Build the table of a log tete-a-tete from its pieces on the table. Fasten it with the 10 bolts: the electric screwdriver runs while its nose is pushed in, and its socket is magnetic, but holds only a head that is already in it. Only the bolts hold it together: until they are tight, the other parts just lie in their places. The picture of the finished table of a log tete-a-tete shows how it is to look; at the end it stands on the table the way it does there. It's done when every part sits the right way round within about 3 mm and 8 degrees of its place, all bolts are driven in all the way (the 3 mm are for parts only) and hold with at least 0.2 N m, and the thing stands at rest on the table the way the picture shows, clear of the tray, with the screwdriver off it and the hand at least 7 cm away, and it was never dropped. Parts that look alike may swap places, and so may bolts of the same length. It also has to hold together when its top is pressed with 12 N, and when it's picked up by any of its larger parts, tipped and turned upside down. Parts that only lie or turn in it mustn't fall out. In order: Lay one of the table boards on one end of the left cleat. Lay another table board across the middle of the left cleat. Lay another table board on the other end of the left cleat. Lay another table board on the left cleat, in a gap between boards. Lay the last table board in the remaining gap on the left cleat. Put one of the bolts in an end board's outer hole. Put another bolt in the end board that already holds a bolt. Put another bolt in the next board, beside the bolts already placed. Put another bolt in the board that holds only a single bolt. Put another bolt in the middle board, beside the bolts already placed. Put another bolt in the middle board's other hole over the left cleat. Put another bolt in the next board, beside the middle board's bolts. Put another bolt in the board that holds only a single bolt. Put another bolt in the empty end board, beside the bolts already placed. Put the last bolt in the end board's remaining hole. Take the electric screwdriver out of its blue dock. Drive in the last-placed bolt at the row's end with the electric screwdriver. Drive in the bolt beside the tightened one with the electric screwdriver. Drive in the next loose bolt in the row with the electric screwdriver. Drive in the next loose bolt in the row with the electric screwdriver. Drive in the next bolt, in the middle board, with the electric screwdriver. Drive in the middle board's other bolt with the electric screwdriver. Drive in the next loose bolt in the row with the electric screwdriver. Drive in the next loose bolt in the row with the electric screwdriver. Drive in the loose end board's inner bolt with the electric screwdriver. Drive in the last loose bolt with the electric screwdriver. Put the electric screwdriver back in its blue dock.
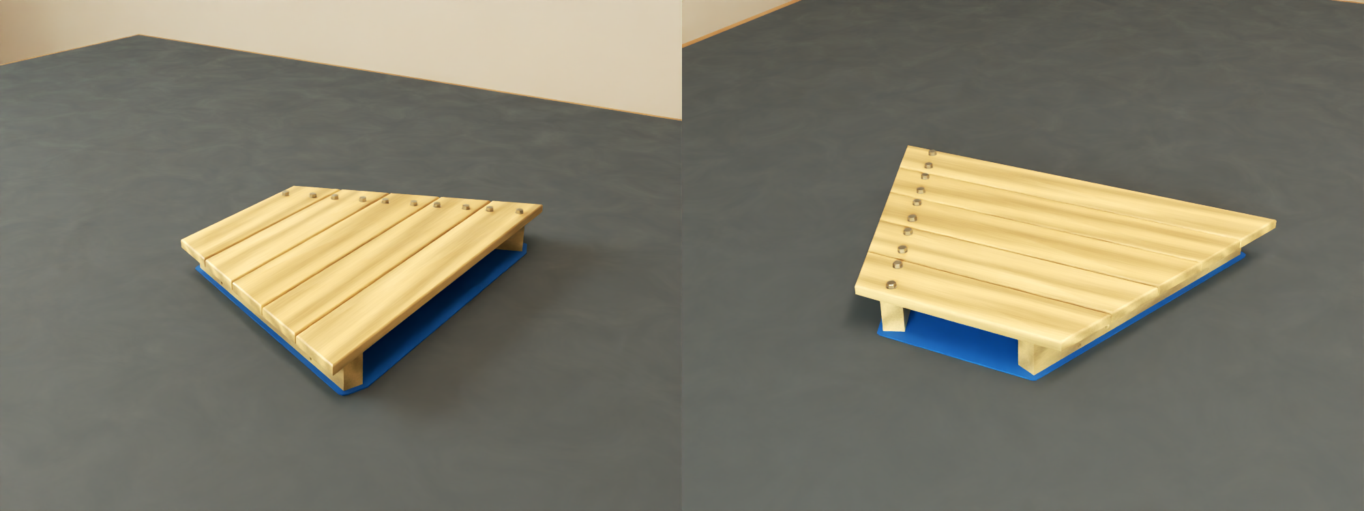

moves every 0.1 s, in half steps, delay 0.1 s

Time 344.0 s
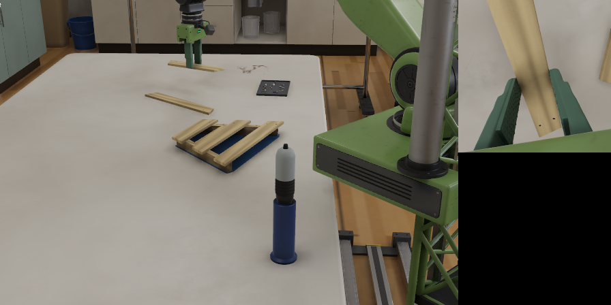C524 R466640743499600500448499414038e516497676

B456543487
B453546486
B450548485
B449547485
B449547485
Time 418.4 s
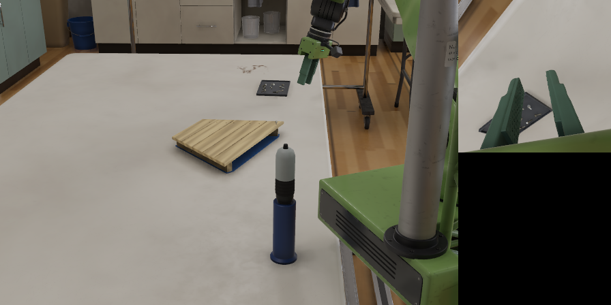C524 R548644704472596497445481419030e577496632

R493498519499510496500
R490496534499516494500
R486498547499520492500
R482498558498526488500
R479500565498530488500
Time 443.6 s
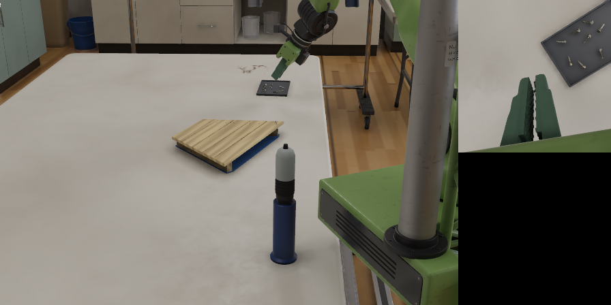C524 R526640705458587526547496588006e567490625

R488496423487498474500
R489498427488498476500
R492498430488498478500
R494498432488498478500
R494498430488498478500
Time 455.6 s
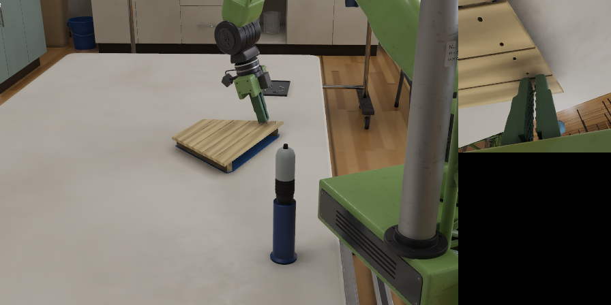C524 R518650638529595491539497592008e526484603

hold
R500498500
R500490502
R501482508500498500500
R502474520500496502500
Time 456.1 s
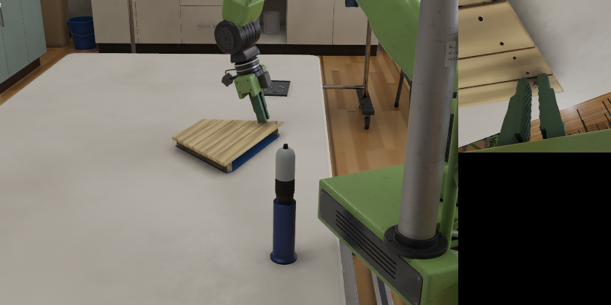C524 R518649638529595491539497592011e526484603

R504470536500494502500
R508468557501492504500
R509472574499488506500
R509480584499486508500
R507488588501486508523
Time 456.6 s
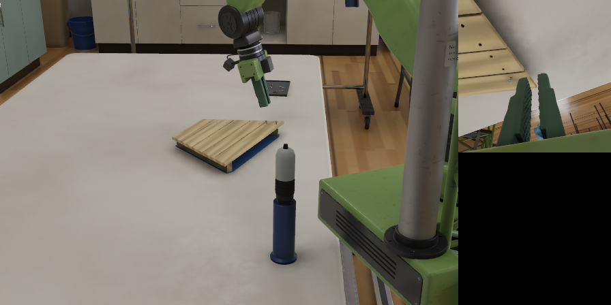C524 R520641650526596493532498595011e533481604

R510492592501486506500
R510494592501486506500
R510496590501486508500
R510496590501486508500
R510498590501486508500
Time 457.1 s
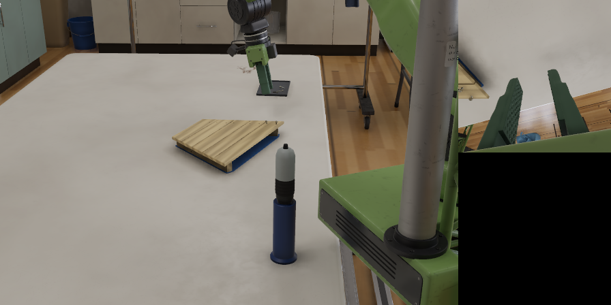C524 R522639674521598496520500598034e540486612

R508500590501486508500
R507504588499486508500
R509504588501486506500
R509506586501486506500
R509508586501484508500
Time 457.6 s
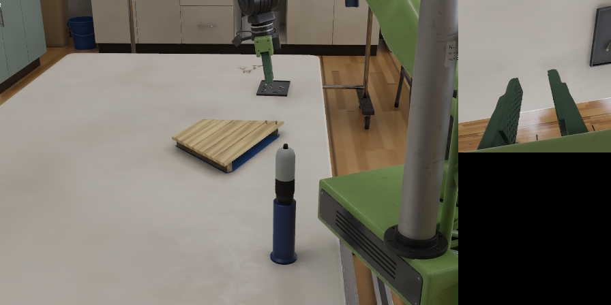C524 R525639698515599498507501600034e546495623

R511512587501486508500
R512512589501486508500
R509514588501486508500
R509514588501486508500
R507518586501486508500
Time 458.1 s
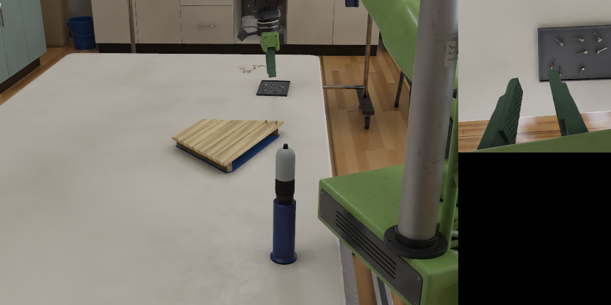C524 R528642723507600500493501600034e552512636

R509522584501486508500
R508528580501486506500
R504532568501488506500
R502538548501492504500
R503536530
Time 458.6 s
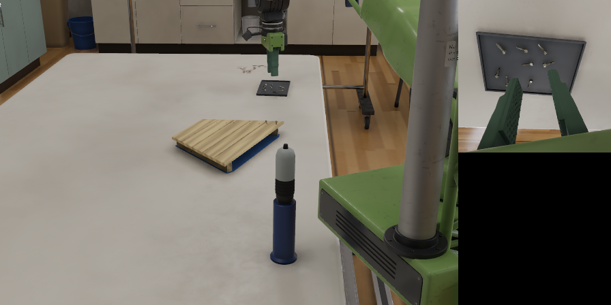C524 R529648742502600500481501598034e555528645

R500528514502498502500
R501518504
hold
hold
hold
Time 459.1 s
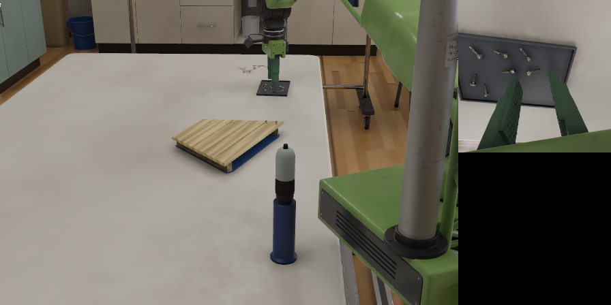C524 R530654746501600501479499598034e555535648

hold
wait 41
R500500500500500500488
hold
hold
hold
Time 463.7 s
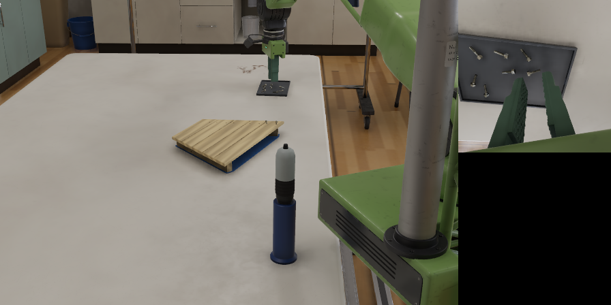C524 R530654746501600501480499598022e555535648

R500502500
R500508500
R500516502
R500518502
R500516502
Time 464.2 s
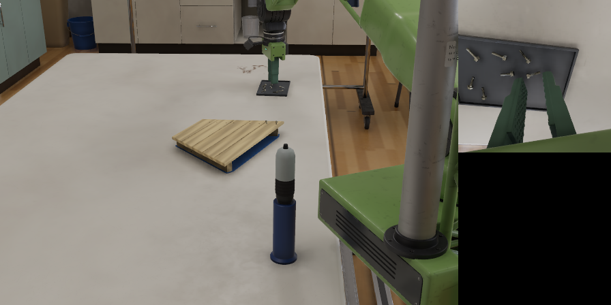C524 R530656746501600501480499598022e555536649

R500510502
R500506500
R500502500
R500500500
R500500500500500500491
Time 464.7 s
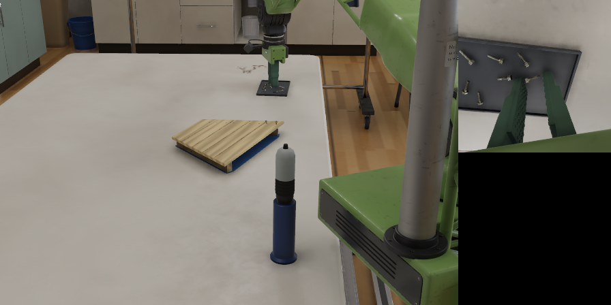C524 R530659747501600501480499598022e555538649

hold
hold
hold
R500500500500500500496
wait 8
R502496500
R502494500500498500500
R500490500500490500500
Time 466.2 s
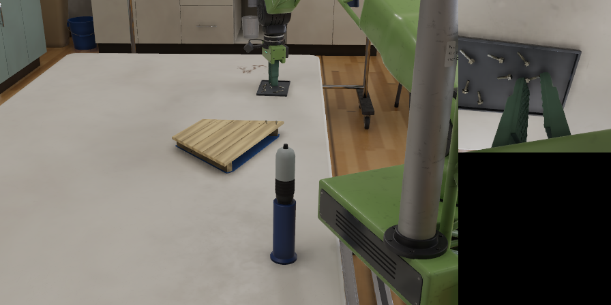C524 R530658746501600501479499598016e555537649

R500490500500484500500
R500490500500476500500
R498494502500470500500
R498498502500468500500
R498500502500466500500
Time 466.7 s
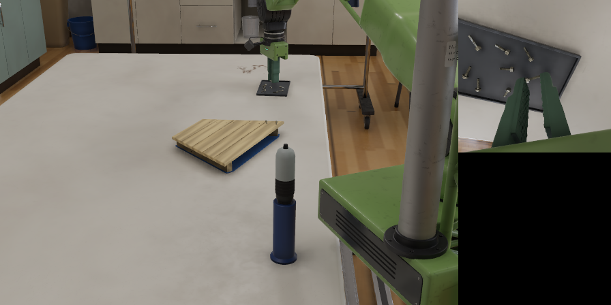C524 R530656747501600501457499591016e555536649

R498498502500464500500
R498500500500464500500
R498500500500466500500
R498500502500466500500
R498502502500466500500
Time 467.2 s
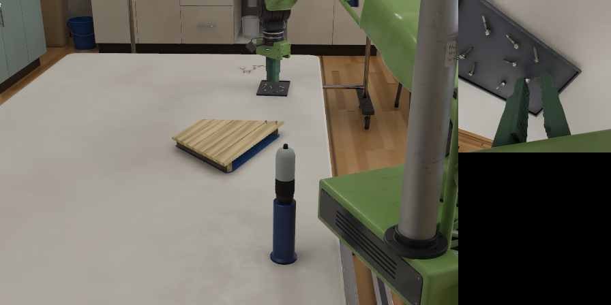C524 R529656747500600501433499574016e555536649

R498502500500468500500
R500506500500474500500
R500510502500480500500
R500512502500488500500
R500510502500494500500
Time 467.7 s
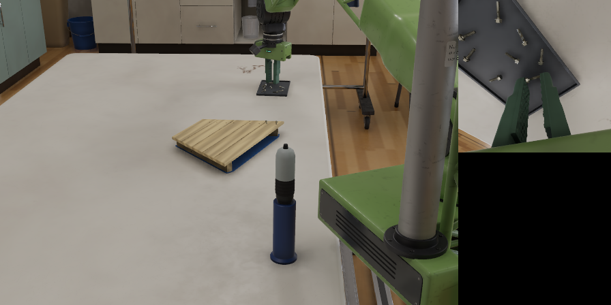C524 R529657748500600501417499556016e555538649

R500506500
hold
hold
hold
hold
hold
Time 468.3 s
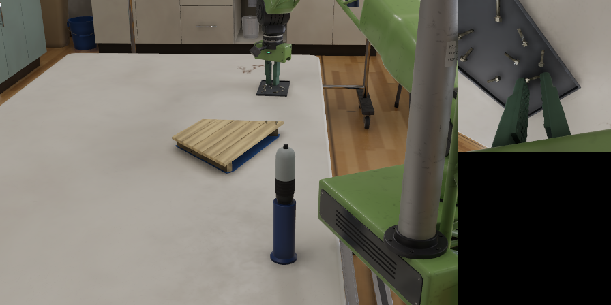C524 R529658748500600501416500555016e555539650

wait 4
R500500500500500500514
R500500500500500500506
hold
hold
hold
R500494500
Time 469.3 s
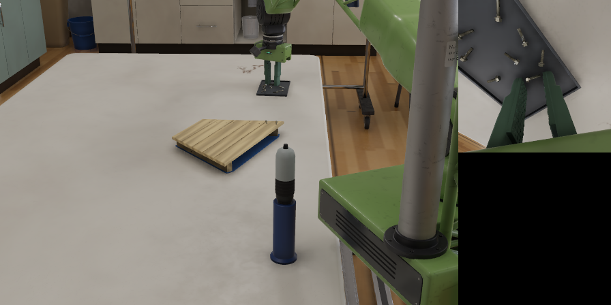C524 R529658748500600501416500555022e555539650

R502488500
R502478498499504504500
R500474498499510508500
R498472498498516513500
R494476499495522517500
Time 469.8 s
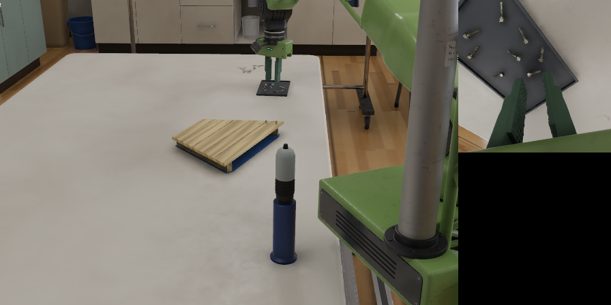C524 R529654747497600501418497558022e556536649

R496482499494526521500
R496484499496528523508
R495486497496528523500
R493490497494528523500
R494494499494530523500
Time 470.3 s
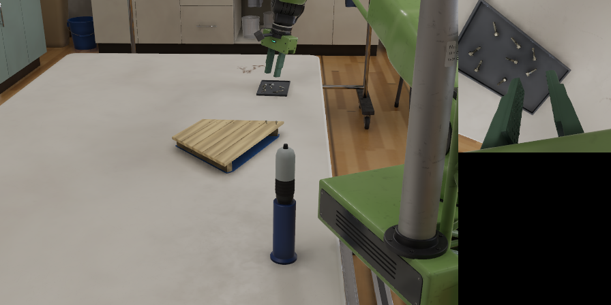C524 R527649747477597500437486577030e564531649

R496494499494530523500
R495494497496528525500
R495494497496528525500
R496494499494530523500
R496494501494530523500
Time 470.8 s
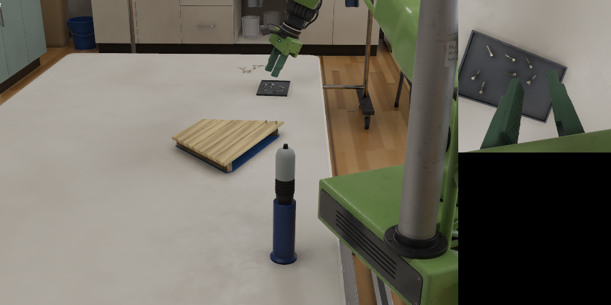C524 R526648746459591504461479590030e569528648

R496498501496528523500
R496498501496528525500
R496500501494528525500
R498500500494528523500
R498500502496530523500
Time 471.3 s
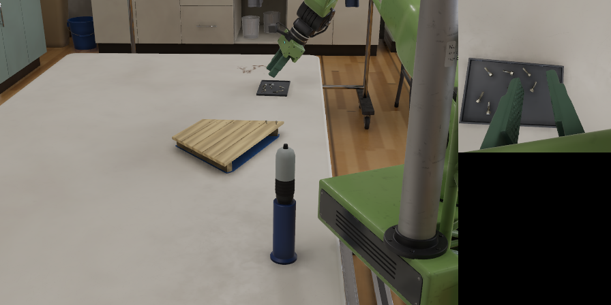C524 R525647746441579514495479598030e576525648

R498500500496530523500
R500502502494528523500
R500502502494528523500
R501502504496530523500
R500502502496530523500
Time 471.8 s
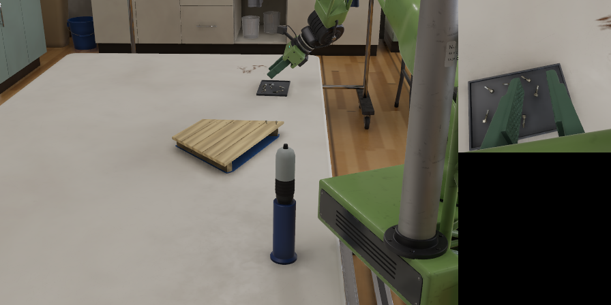C524 R525648746432568526522485596030e578524648

R501506504496528523500
R501510504496528523500
R503512504496526521500
R502514502497522517500
R502514502498514513500
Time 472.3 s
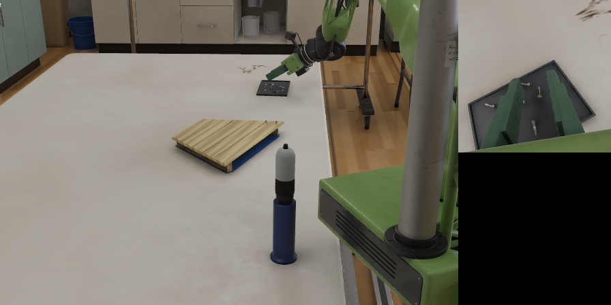C524 R525650747428554543550497587030e579525649

R500512500499508508500
hold
hold
hold
hold
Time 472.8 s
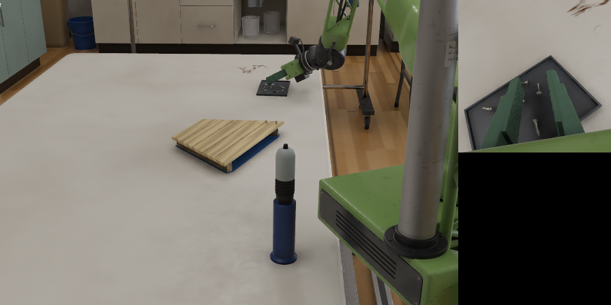C524 R525652747428551547555500584030e579527649

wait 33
R500500500500500500482
hold
hold
hold
hold
R498504502
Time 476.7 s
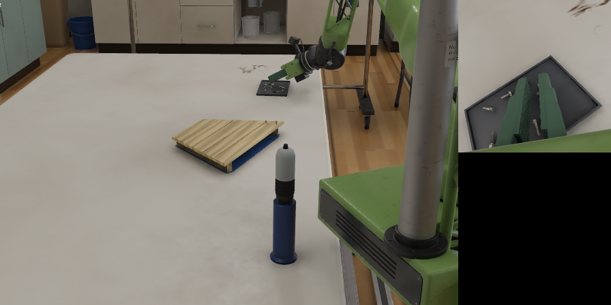C524 R525652747428551547555500584012e579527649

R497510505500502500500
R499514504
R500512502
R500510500
R500508500
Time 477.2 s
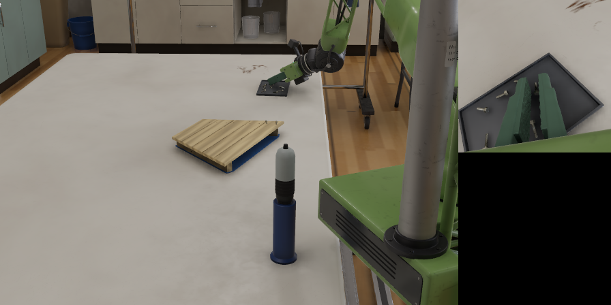C524 R525654748428551548555500583012e579529650

R500504500
hold
R500500500500500500488
hold
hold
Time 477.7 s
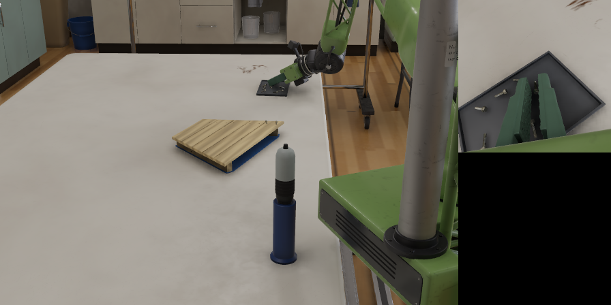C524 R525655748428551548555500583006e578530650

hold
hold
hold
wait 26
R500494498
R499486494498500498500
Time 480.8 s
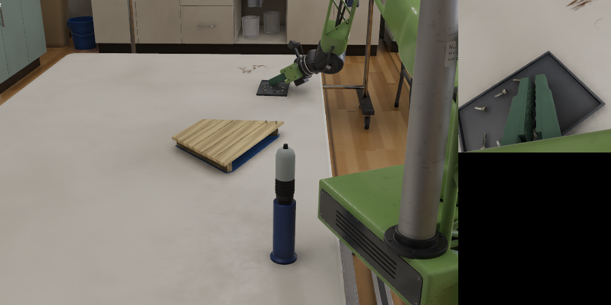C524 R525655748428551548555500583006e578529650

R497474484497500494500
R497466470494498491500
R493464450491498483500
R490470435488498478500
R488474421487496474500
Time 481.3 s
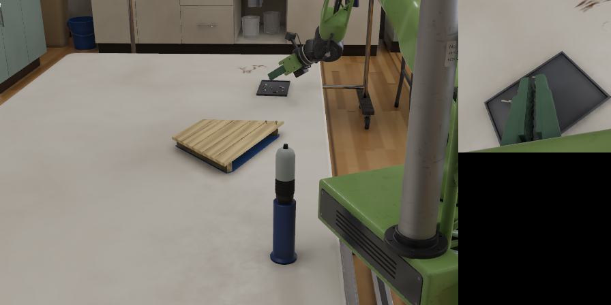C524 R524647738434561544555499584006e575515643

R491482414485496472500
R488484411485496470500
R486486409485496470500
R488488409485496470500
R490490410485496470500
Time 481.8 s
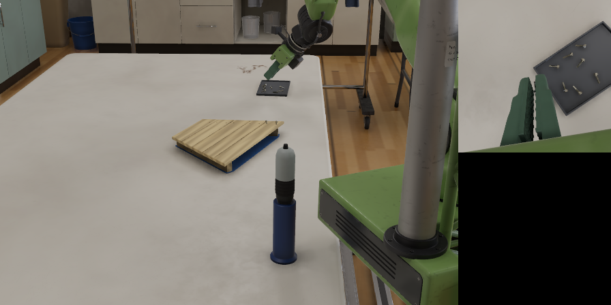C524 R521643717449579534552497586006e568500633

R491490416485496472500
R491492424485496474500
R492496430488496476500
R492496432488498478500
R493496436488498480500
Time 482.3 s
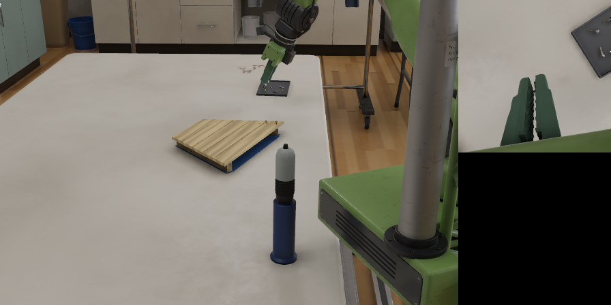C524 R519640697467592523548495588006e559487621

R494496442489498482500
R494500442491498481500
R495500436490498479500
R492500430488496478500
R491498428488496476500
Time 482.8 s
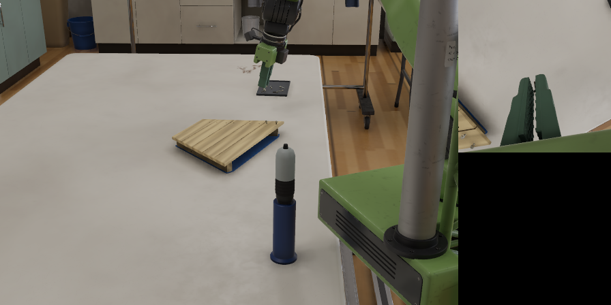C524 R517639678485598513545495589006e550481612

R492502422485498474500
R491502414485498472500
R490502410485496472500
R492502408485496470500
R492506410485496470500
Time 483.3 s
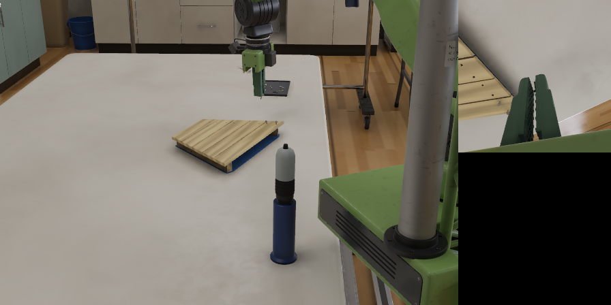C524 R515639656509600500541496591006e537478603

R491510412485496472500
R493516426486498476500
R496518444489498482500
R498520468492498489500
R499516482497500494500
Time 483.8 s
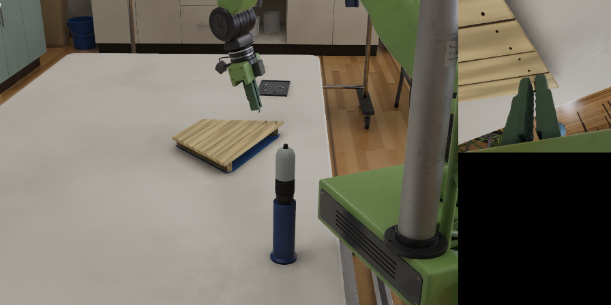C524 R513643639528596491538498592006e526481600

hold
hold
R500500500
hold
hold
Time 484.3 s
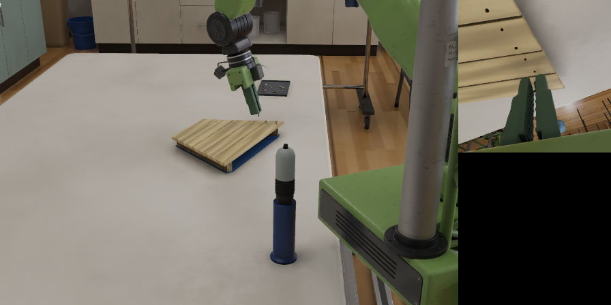C524 R513645639529595491539497592006e525482600

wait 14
R500504500
R502514502
R502522502
R500520502
R498514500
